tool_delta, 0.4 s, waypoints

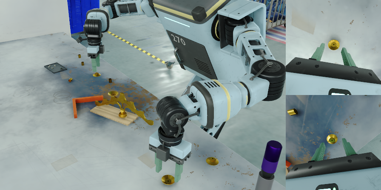R -234 637 1458, 0 100 0, 12 0 99, 55. L 78 642 693, 0 100 1, 80 1 -60, 55. Base. Camera 1442, 0 48 88, 100 -1 0

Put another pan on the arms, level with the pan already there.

L502502521
